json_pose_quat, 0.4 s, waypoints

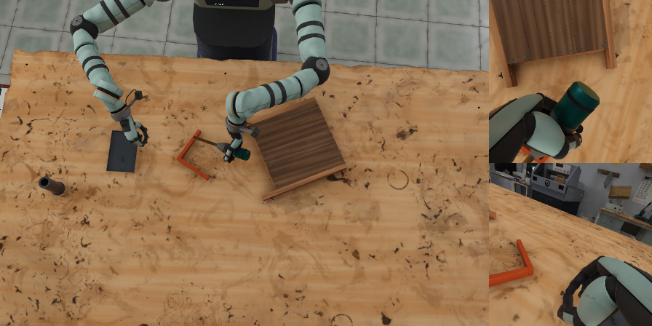R 645 -263 73, -2 46 -89, 100 5 0, 0, tips 15 33 90, 16 44 91, 6 36 58. L 726 16 152, 83 -40 -38, 31 -24 92, 0, tips 12 -35 102, 21 -44 103, 4 -38 100. Base. Camera 1075 80 1466, -25 -1 -97, -5 100 1
{"right": {"position": [0.645, -0.263, 0.073], "rotation": [0.173, -0.670, -0.703, -0.165], "gripper": 0.000, "thumb": [0.015, 0.033, 0.090], "index": [0.016, 0.044, 0.091], "middle": [0.006, 0.036, 0.058]}, "left": {"position": [0.726, 0.016, 0.152], "rotation": [0.458, 0.722, 0.413, 0.312], "gripper": 0.000, "thumb": [0.012, -0.035, 0.102], "index": [0.021, -0.044, 0.103], "middle": [0.004, -0.038, 0.100]}, "base": [0.000, 0.000, 0.000]}

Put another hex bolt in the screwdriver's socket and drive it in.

{"right": {"position": [0.634, -0.213, 0.088], "rotation": [0.220, -0.742, -0.592, -0.227], "thumb": [0.015, 0.033, 0.089], "index": [0.016, 0.043, 0.091], "middle": [0.006, 0.036, 0.059]}, "left": {"position": [0.726, 0.016, 0.153], "rotation": [0.458, 0.723, 0.414, 0.312], "thumb": [0.009, -0.051, 0.096], "index": [0.018, -0.035, 0.100], "middle": [0.003, -0.026, 0.089]}}
